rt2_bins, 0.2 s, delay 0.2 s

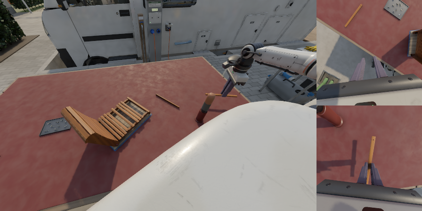R 295 -656 74, 0 0 -100, 76 -65 0, 12. L 380 373 258, 0 0 -100, 34 -94 0, 32. Base. Head -35 50. Camera 133 -44 535, 53 -37 -77, -57 -82 0

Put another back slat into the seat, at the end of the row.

0 145 158 134 128 129 168 238 128 128 128 128 128 128 190 128 128 128 128 128
